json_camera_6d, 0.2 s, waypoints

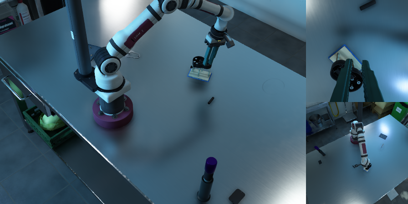R 242 -177 1510, -16 70 69, -89 19 -41, 17. Camera 1102, 1 -69 -73
{"arm": {"position": [0.242, -0.177, 1.510], "rotation": [0.421, 0.686, -0.593, -0.892, 0.195, -0.408], "gripper": 0.017}}

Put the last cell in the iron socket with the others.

{"arm": {"position": [0.252, -0.155, 1.501], "rotation": [0.182, 0.684, -0.707, -0.970, 0.007, -0.243], "gripper": 0.017}}
